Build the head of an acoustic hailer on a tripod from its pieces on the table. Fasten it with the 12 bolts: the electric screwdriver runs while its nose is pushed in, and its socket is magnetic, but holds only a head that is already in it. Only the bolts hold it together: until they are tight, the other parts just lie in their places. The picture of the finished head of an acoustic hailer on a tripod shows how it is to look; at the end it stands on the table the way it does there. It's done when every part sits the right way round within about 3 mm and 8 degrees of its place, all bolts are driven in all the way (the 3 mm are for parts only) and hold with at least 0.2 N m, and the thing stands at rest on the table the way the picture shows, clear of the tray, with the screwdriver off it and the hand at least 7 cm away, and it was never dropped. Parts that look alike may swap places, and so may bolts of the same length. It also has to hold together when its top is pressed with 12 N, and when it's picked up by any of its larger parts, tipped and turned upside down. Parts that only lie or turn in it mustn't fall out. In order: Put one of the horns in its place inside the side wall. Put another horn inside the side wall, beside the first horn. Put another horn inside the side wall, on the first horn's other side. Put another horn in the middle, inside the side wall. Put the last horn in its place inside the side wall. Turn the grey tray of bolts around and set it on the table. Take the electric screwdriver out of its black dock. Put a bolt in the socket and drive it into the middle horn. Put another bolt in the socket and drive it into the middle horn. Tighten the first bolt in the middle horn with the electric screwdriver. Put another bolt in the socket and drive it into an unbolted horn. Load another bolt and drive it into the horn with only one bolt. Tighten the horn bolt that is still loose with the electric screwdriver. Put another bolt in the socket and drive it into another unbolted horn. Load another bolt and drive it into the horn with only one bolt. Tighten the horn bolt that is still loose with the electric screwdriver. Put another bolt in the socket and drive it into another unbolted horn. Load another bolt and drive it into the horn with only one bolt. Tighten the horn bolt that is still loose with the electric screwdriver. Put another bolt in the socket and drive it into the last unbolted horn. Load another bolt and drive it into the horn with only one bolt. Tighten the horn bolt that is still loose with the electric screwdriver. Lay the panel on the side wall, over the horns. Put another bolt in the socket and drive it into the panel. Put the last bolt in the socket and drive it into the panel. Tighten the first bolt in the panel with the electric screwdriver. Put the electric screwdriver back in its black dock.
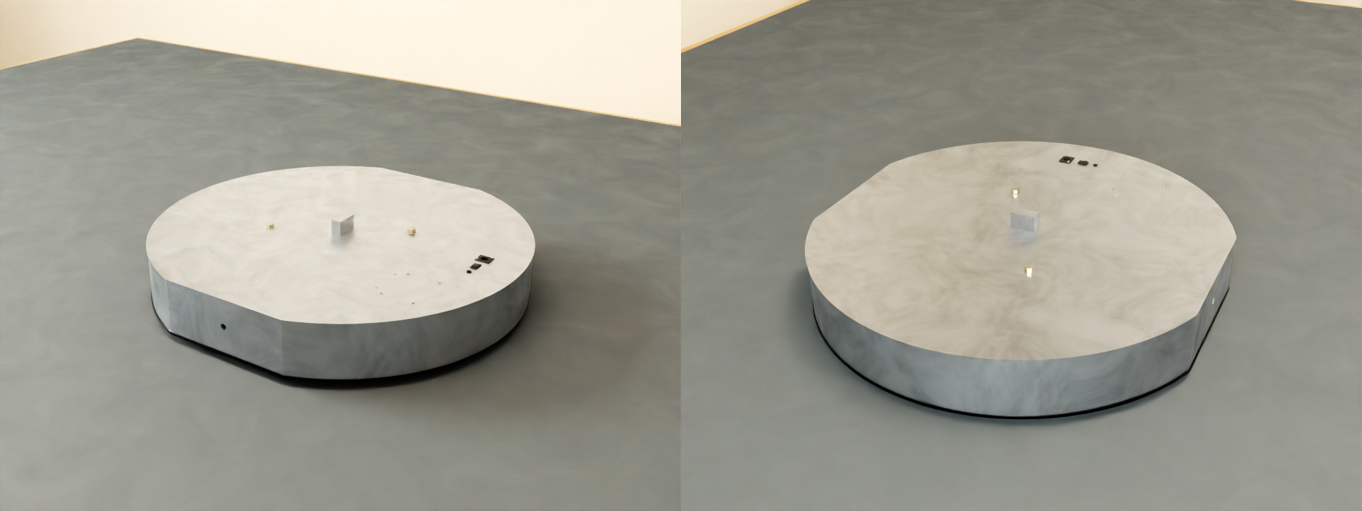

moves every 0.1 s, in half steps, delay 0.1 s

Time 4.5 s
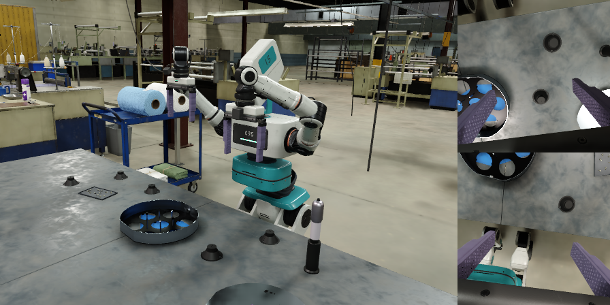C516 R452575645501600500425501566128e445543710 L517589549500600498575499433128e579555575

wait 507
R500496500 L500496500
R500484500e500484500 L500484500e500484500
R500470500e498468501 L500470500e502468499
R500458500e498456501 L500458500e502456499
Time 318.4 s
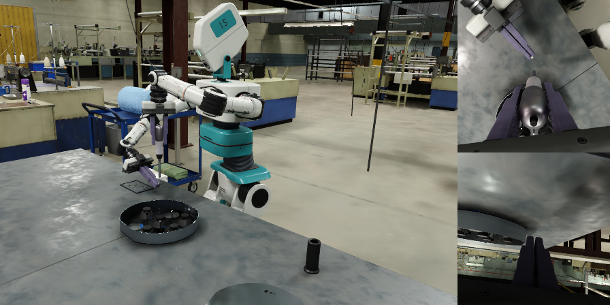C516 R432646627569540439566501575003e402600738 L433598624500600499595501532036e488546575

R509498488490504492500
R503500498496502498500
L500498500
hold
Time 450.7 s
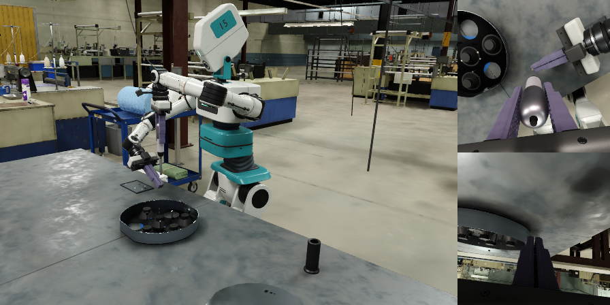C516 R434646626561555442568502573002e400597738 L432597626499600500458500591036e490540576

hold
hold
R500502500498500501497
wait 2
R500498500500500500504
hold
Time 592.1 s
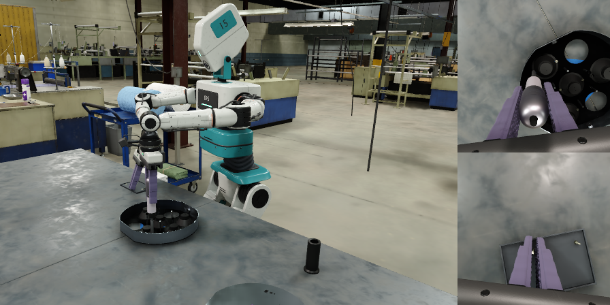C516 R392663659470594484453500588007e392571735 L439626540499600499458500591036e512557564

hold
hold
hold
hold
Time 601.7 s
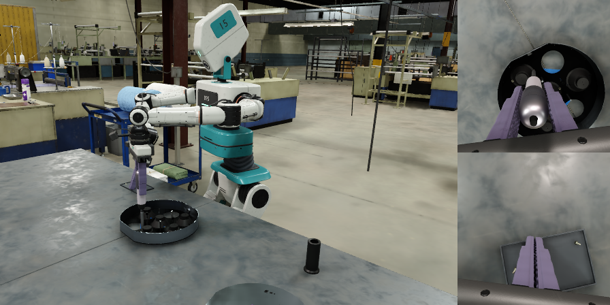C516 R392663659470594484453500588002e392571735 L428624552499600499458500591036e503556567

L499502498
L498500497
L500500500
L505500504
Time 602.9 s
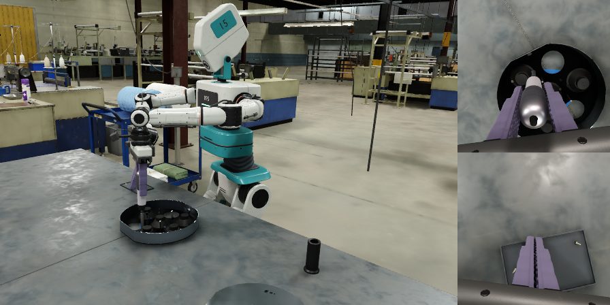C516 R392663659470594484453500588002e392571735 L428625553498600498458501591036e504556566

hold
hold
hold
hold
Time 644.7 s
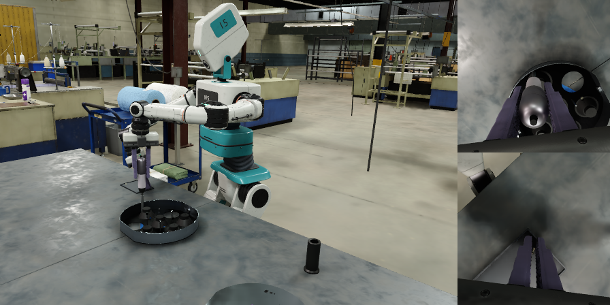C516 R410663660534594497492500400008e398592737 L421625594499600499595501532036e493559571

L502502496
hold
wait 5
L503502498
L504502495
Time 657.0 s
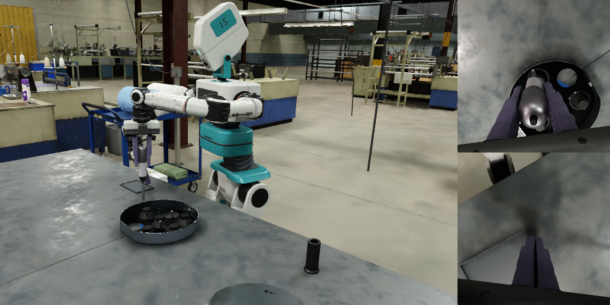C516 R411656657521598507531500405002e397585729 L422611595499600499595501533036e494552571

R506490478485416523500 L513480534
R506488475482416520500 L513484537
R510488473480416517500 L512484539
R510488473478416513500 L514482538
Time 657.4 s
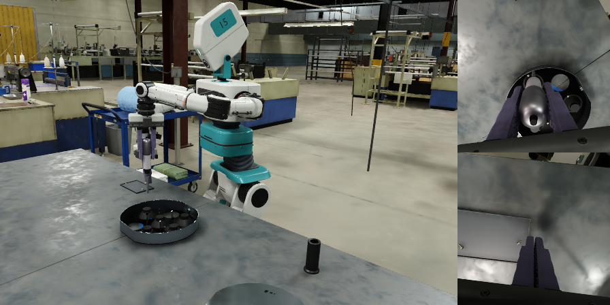C516 R413653652501600502582501443002e396581726 L425607603499600499595501533036e493550572

R511490472475416508500 L513482537
R513490471473418505500 L513482537
R516490472472418500500 L513484537
R522490466466422494500 L513484534
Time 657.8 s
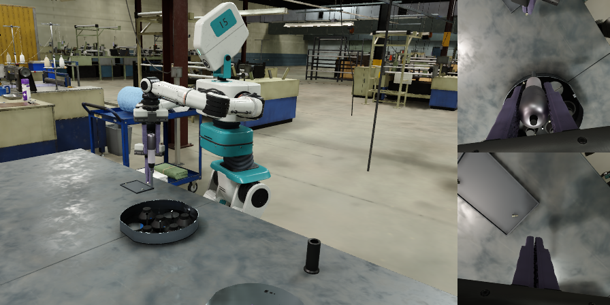C516 R417651646501598479599501510002e395580733 L428603612499600499595501533036e492548572

R528490458461428489500 L513482534
R539490451453436479500 L513482537
R547492442445444470500 L513482537e492482510
R549492441444454464500 L510484533
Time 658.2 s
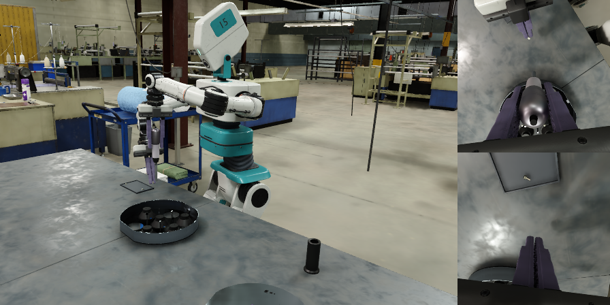C516 R426648635531583454583500556002e396588741 L431599620499600499595501533036e490545574

R543490447450464462500 L508484530
R533490457463474469500 L507488524
R523494472475482478500 L505492516
R514496485486490488500 L502496508
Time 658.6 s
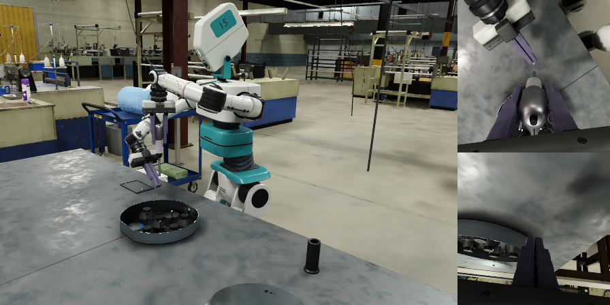C516 R432646627557559443570501571002e403600739 L433597625499600499595501533036e489544575

hold
hold
hold
hold
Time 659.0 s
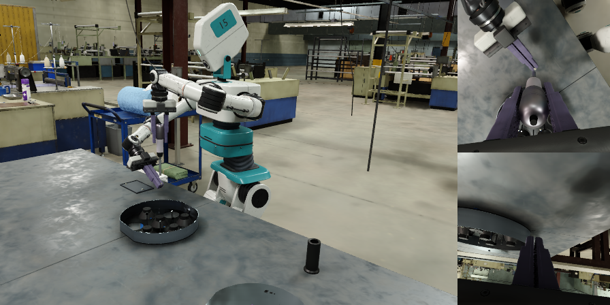C516 R434646626560555442568502573002e403601738 L433597626499600499595501533036e489544576

hold
R501500502500500500497
hold
R500500500
R500500500500500500504
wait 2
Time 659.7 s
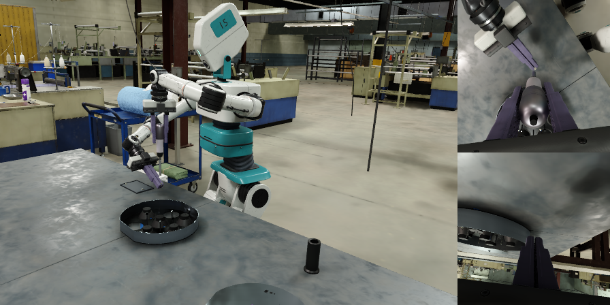C516 R434646626560555442568502573002e403601738 L433597626499600499595501533036e489544575

hold
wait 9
R500500500500500500490
hold
hold
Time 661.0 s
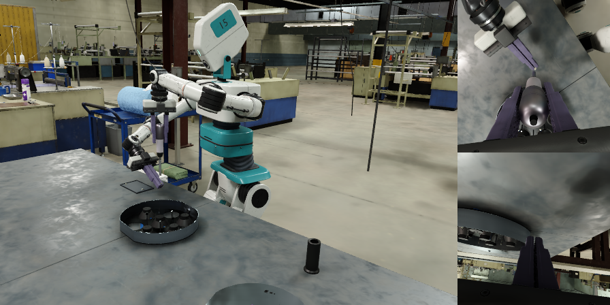C516 R434646626560555442568502573002e403601738 L433597626499600499595501533036e489544575

hold
hold
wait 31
L501504502
L503514501
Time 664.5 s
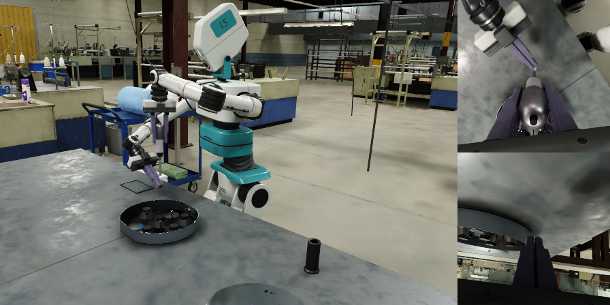C516 R434646626560555442568502573002e403601738 L433598626499600499595501533036e489544575

L503526501
L504532502
L503528505
L500520504
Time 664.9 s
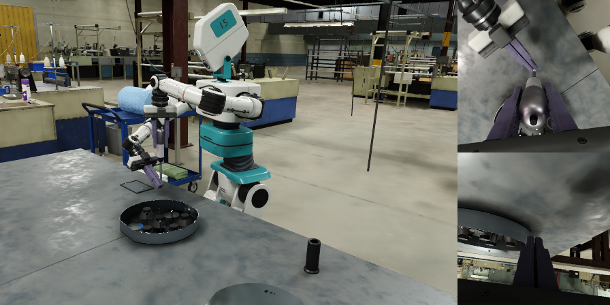C516 R434646626560555442568502573002e403601738 L434604626499600499595501533036e489547575

R500498500 L501512502
L500506500
L499502498500494500500
L499500498500490500500
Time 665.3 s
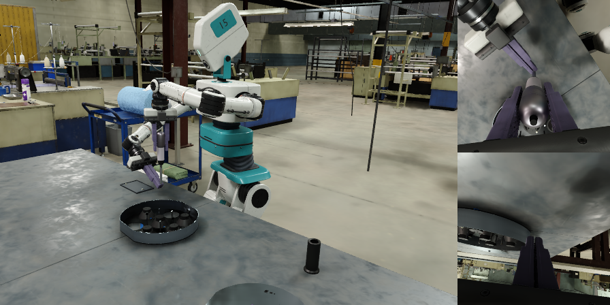C516 R434646626560555442568502573002e403601738 L434606626499600500594501535036e489548575

L502500499500488500500
L505500501500486500500
L502500503500486500500
L496500505500486500500
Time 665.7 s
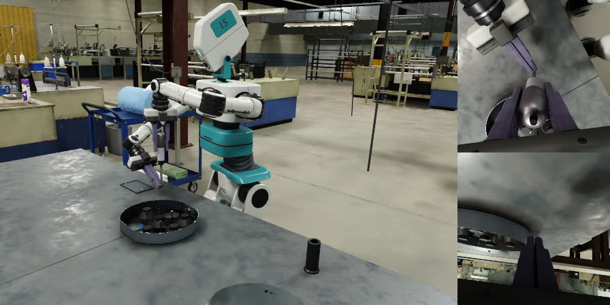C516 R434646626560555443568502573002e403601738 L434606626499600500590501543036e489548574

L496500500500486500500
L500502496500486500500
L503502498500486500500
L505500504498486501500
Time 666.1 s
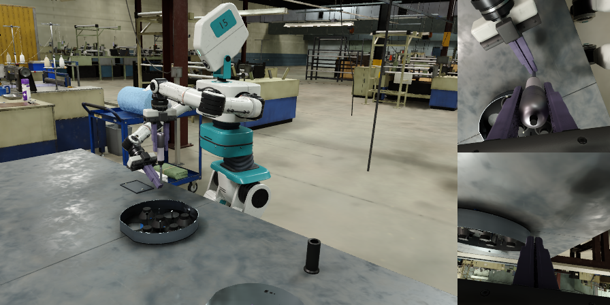C516 R434646626560555443568502573002e403601738 L433606626499600500585500553036e489548574

L500500504498488501500
L495500499500488500500
L497502495502486499500
L504502495500482500500
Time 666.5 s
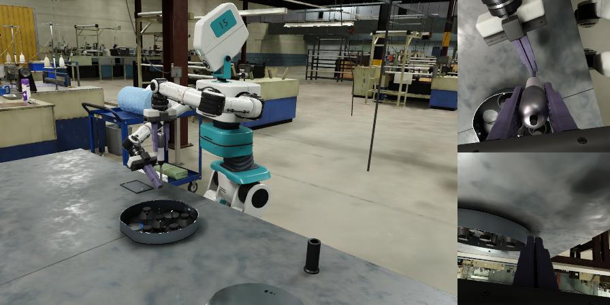C516 R433646626560555442568502573002e403601738 L433606626500600500579500561036e489548575

L503502498498464501500
L498502501498440501500
L496502500499428498500e498486504
L497500499500424500500
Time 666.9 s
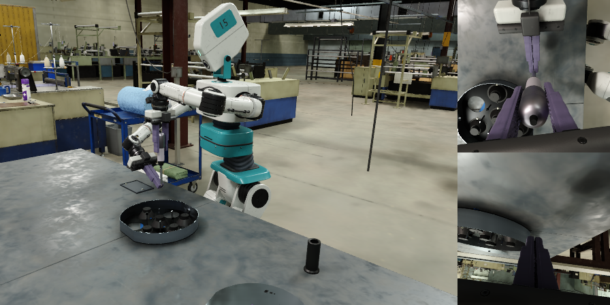C516 R433646626560555442568502573000e403601738 L433607626499600500549501587035e489546575

L499500498500422500500
L499500498500422500500
L499498498500424500500
L502498499501424502500
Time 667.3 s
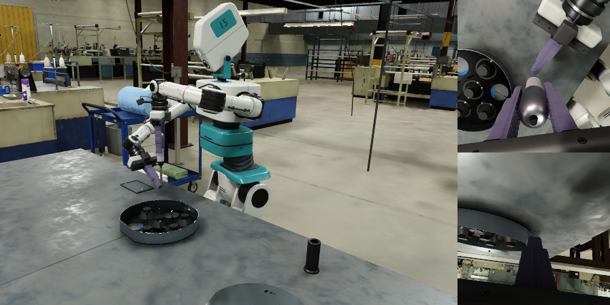C516 R434646626560555442568502573000e403601738 L432607626500600500492500600036e489545575

L502498499498424501500
L502498499498430501500
L500500500500468500500
L500500500500510500500
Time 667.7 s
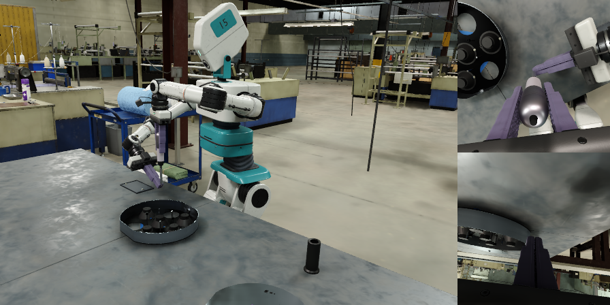C516 R434646626560555442568502573000e403601738 L432607625499600500450499587036e490544575

L500500500500520500500
L500498500
hold
hold
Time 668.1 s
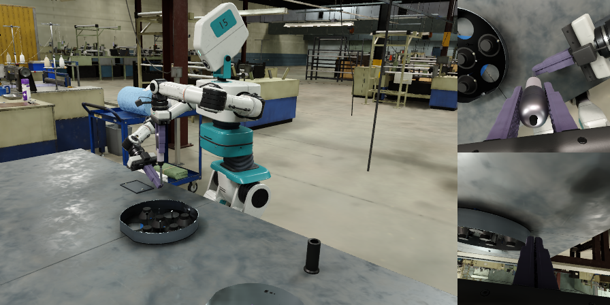C516 R434646626560555442568502573002e403601738 L432607625499600500458500591036e490544575

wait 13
R500500500500500500520
hold
hold
hold
hold
hold
hold
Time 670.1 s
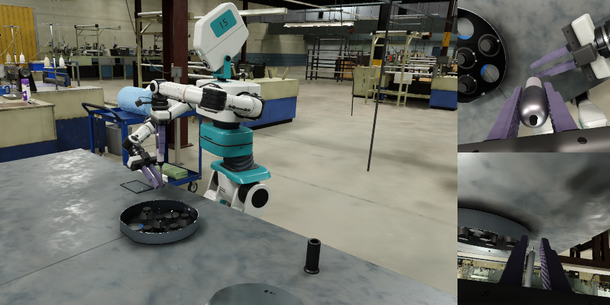C516 R434646626560555442568502573022e403601738 L432607625499600500458500591036e490544575

hold
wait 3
R498500504 L500494500
R493502509 L500490500
R486500515501500502500 L500484488
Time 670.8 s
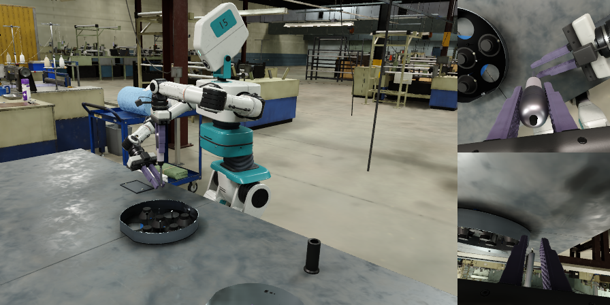C516 R433646627560555442568502573022e403601739 L432606625499600500458499591036e490544575

R478496522503502505504 L501480471
R467490534509504511500 L500480449e530492487
R458484551516508516503 L498484429
R446478565522510522500 L498488410
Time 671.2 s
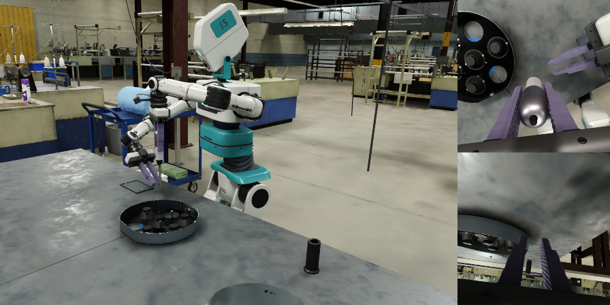C516 R424644636552566445571502570026e400596746 L432602612499600500458499591036e495543572

R437472575530512527500 L499492396
R436472580533514529500 L499496393
R437470582533516529500 L495500398
R438468583535516528503 L497514413
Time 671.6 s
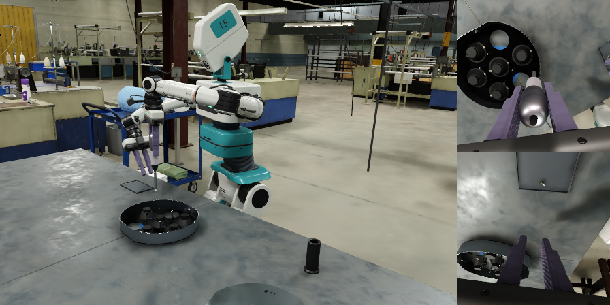C516 R412638651533584457578502563025e395582755 L431602592500600500458499591036e503545568

R438466583539516526504 L499530428
R436466584540516525500 L499544452
R433466584540514525505e493442500 L501552471e510516494
R441468577537512522500 L502548487
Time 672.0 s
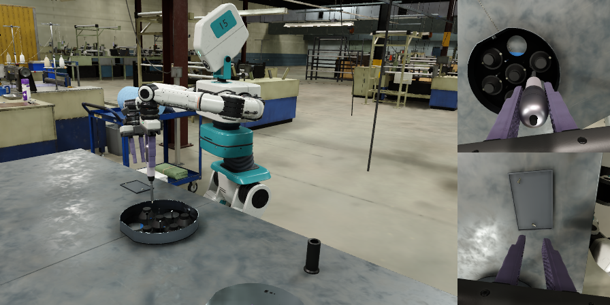C516 R398631670511597480584501553030e393569758 L431611580500600500458500591036e506550566

R451472566532512518500 L502534499
R464480549524510513500 L501520502
R477484532517506509500
R491490517509502504500
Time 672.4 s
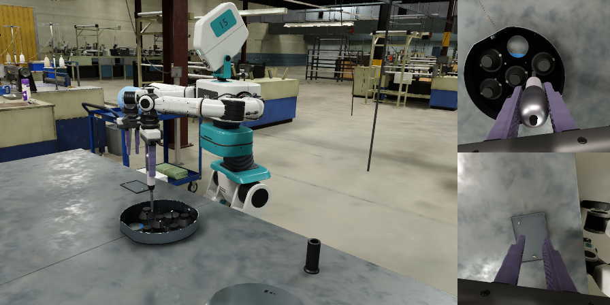C516 R390626681500600498588501547030e392563757 L431617580499600500458500591036e506551566

R497496507
hold
hold
hold
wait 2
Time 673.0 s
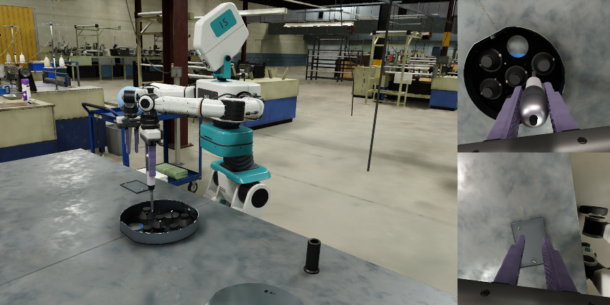C516 R390626682499600499588501547030e392563757 L431617580499600500458500591036e506551566

hold
hold
hold
hold
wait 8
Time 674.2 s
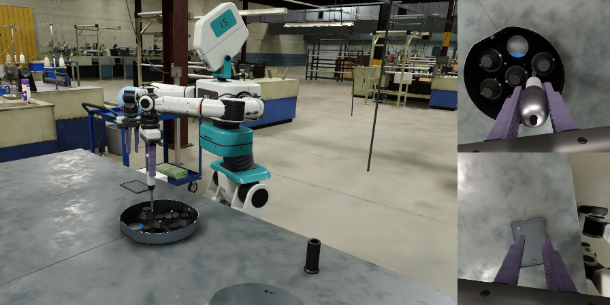C516 R390626682499600499588501547030e392563757 L431617580499600500458500591036e506551566

hold
hold
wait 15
L499504498
L495516496
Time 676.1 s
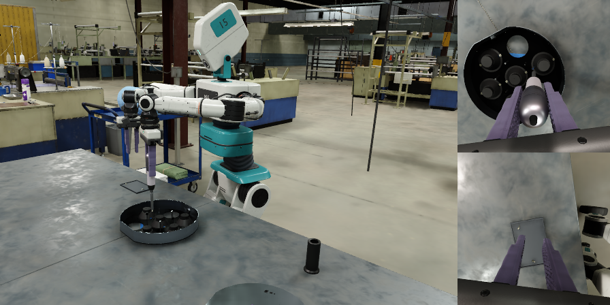C516 R390626682499600499588501547030e392563757 L431617580499600500458500591036e506552566

L495526496
L498526497
L499518498
L500512500
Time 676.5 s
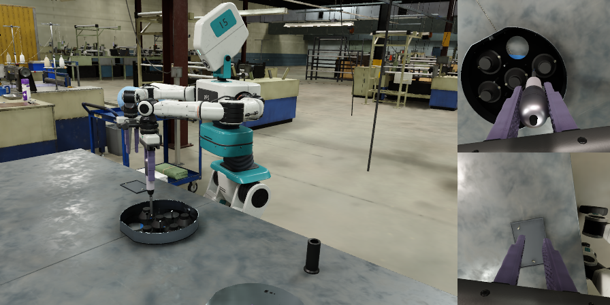C516 R390626682499600499588501547030e392563757 L430622579500600500458500591036e506554566

L500508500
L500504500
hold
L500500500
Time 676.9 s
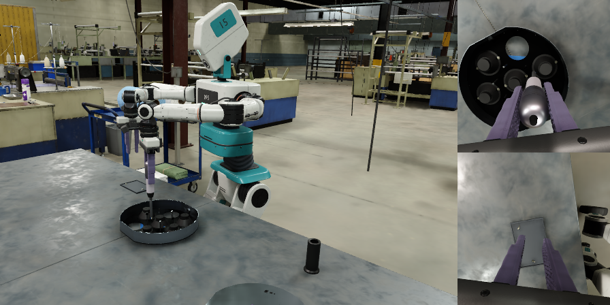C516 R390626682499600499588501547030e392563757 L430624579499600500458500591036e506555566

L500502500
hold
hold
hold
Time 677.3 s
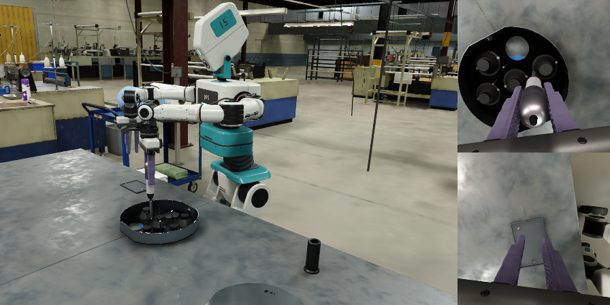C516 R390626682499600499588501547030e392563757 L430625579499600500458500591036e506555566

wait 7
L499498498
L501500497
L502502499
L501502502
hold
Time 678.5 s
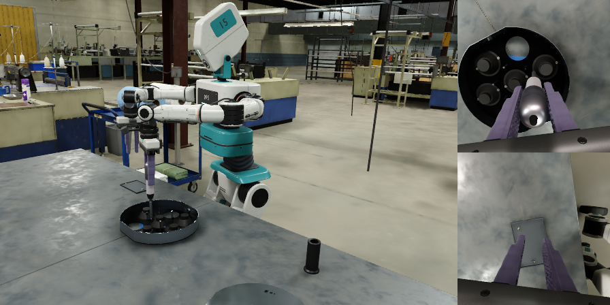C516 R390626682499600499588501547030e392563757 L430625578499600500458500591036e506555566

hold
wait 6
L503500501
L505500504
L506500506
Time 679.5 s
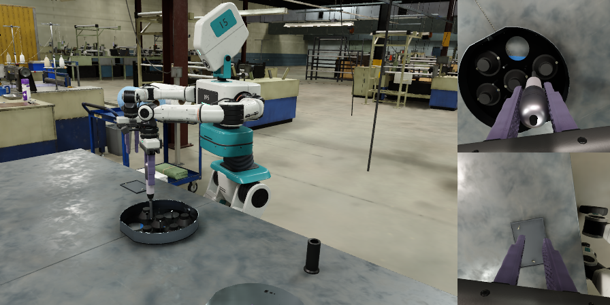C516 R390626682499600499588501547030e392563757 L430625579499600499458500591036e506555566

L503500505
L501500502
L498500497
L498500497
